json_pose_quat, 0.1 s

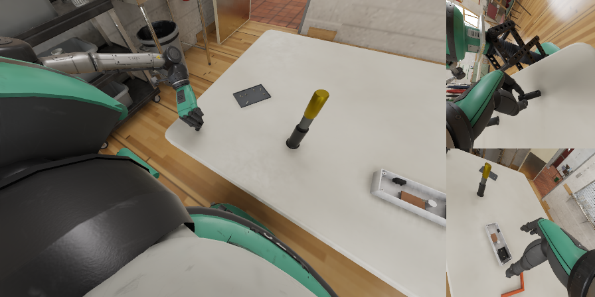R 404 -408 317, 0 0 -100, 76 65 0, 96, tips 15 -12 123, 21 102 125, 4 106 125, -13 106 121, -28 104 102. L 343 356 54, 21 -36 -91, 86 50 1, 4, tips 15 -33 124, 16 -59 125, 7 -45 63, -10 -43 56, -22 -42 51. Base. Head 35 54. Camera 121 42 495, 35 34 -87, 57 -82 -9
{"right": {"position": [0.404, -0.408, 0.317], "rotation": [0.002, -0.418, -0.908, -0.001], "gripper": 0.096, "thumb": [0.015, -0.012, 0.123], "index": [0.021, 0.102, 0.125], "middle": [0.004, 0.106, 0.125], "ring": [-0.013, 0.106, 0.121], "little": [-0.028, 0.104, 0.102]}, "left": {"position": [0.343, 0.356, 0.054], "rotation": [0.186, 0.488, 0.846, -0.104], "gripper": 0.004, "thumb": [0.015, -0.033, 0.124], "index": [0.016, -0.059, 0.125], "middle": [0.007, -0.045, 0.063], "ring": [-0.010, -0.043, 0.056], "little": [-0.022, -0.042, 0.051]}, "base": [0.000, 0.000, 0.000], "head": [0.616, 0.943]}

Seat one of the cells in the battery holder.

{"right": {"index": [0.021, 0.105, 0.125], "middle": [0.004, 0.107, 0.125], "ring": [-0.013, 0.107, 0.121], "little": [-0.028, 0.105, 0.102]}, "left": {"position": [0.345, 0.352, 0.051], "rotation": [0.116, 0.494, 0.859, -0.068], "gripper": 0.000, "thumb": [0.016, -0.046, 0.120], "index": [0.018, -0.046, 0.121], "little": [-0.021, -0.042, 0.051]}, "head": [0.615, 0.943]}
